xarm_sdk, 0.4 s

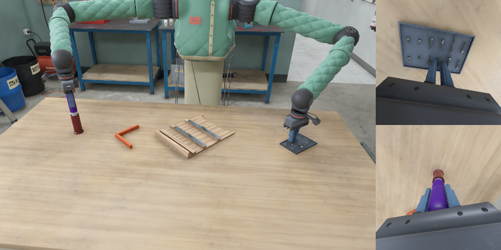R 698 -574 162, 1 -2 -100, -86 -51 1, 34. L 677 459 18, 0 0 -100, 58 -81 0, 11. Base. Camera 1798 80 760, -85 -9 -53, -10 99 0
right.set_servo_cartesian([698.5, -573.9, 161.6, 179.7, -1.4, -59.6])
right.set_gripper_position(261)
left.set_servo_cartesian([677.2, 459.2, 18.0, -179.8, 0.0, 35.5])
left.set_gripper_position(86)
base.move(0.0, 0.0, 0.0)

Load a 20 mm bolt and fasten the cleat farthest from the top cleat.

right.set_servo_cartesian([698.2, -574.3, 161.0, 179.5, -1.5, -59.6])
right.set_gripper_position(0)
left.set_servo_cartesian([677.2, 458.9, 16.3, -179.9, 0.0, 35.5])
left.set_gripper_position(55)
